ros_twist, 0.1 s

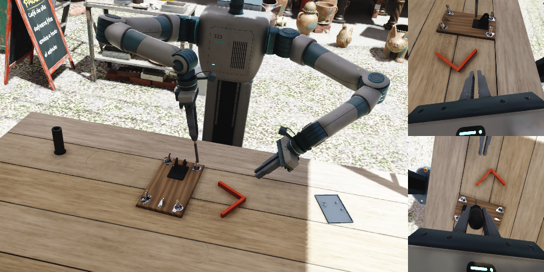R 602 -52 243, 0 18 -98, 100 5 1, 33. L 587 206 89, -1 -61 -80, -97 -18 14, 11. Base. Camera 1760 149 982, -83 -12 -54, -19 98 8

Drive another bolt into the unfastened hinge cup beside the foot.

right_twist: {linear: {x: 0.003, y: -0.041, z: -0.108}, angular: {x: -0.30, y: 0.00, z: 0.00}}
right_gripper: {position: 0.023}
left_twist: {linear: {x: -0.015, y: 0.239, z: -0.026}, angular: {x: 0.53, y: 0.24, z: 0.38}}
left_gripper: {position: 0.011}
cmd_vel: {linear: {x: 0.000, y: 0.000}, angular: {z: 0.00}}
